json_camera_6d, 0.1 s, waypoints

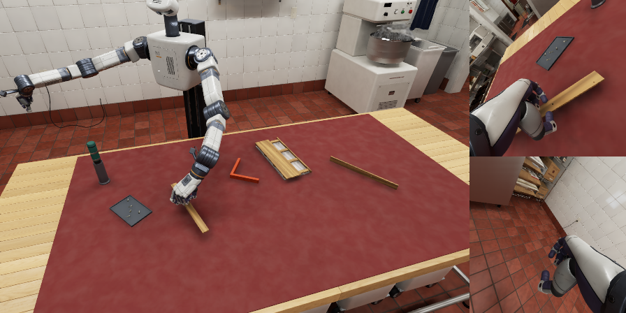R -1185 -265 1613, -8 76 64, -78 -45 44, 17, tips 17 24 106, 17 69 108, 6 44 74, -10 40 66, -21 39 60. L -196 183 1126, 1 81 59, 86 -31 41, 11, tips 17 -29 106, 18 -65 108, 6 -45 63, -10 -43 56, -22 -42 51. Base. Camera 833, 0 -81 -59
{"right": {"position": [-1.185, -0.265, 1.613], "rotation": [-0.624, 0.467, -0.626, -0.777, -0.451, 0.439], "gripper": 0.017, "thumb": [0.017, 0.024, 0.106], "index": [0.017, 0.069, 0.108], "middle": [0.006, 0.044, 0.074], "ring": [-0.010, 0.040, 0.066], "little": [-0.021, 0.039, 0.060]}, "left": {"position": [-0.196, 0.183, 1.126], "rotation": [-0.513, -0.504, 0.694, 0.858, -0.309, 0.410], "gripper": 0.011, "thumb": [0.017, -0.029, 0.106], "index": [0.018, -0.065, 0.108], "middle": [0.006, -0.045, 0.063], "ring": [-0.010, -0.043, 0.056], "little": [-0.022, -0.042, 0.051]}, "base": [0.000, 0.000, 0.000]}

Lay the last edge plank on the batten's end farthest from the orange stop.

{"right": {"position": [-1.185, -0.265, 1.613], "rotation": [-0.623, 0.467, -0.627, -0.779, -0.448, 0.439], "gripper": 0.017, "thumb": [0.017, 0.025, 0.107], "index": [0.017, 0.070, 0.108], "middle": [0.006, 0.044, 0.074], "ring": [-0.010, 0.040, 0.066], "little": [-0.022, 0.039, 0.060]}, "left": {"position": [-0.195, 0.179, 1.122], "rotation": [-0.516, -0.502, 0.694, 0.857, -0.311, 0.412], "gripper": 0.000, "thumb": [0.018, -0.036, 0.104], "index": [0.019, -0.059, 0.105], "middle": [0.006, -0.045, 0.063], "ring": [-0.010, -0.041, 0.056], "little": [-0.021, -0.040, 0.052]}, "base": [0.000, 0.000, -0.001]}
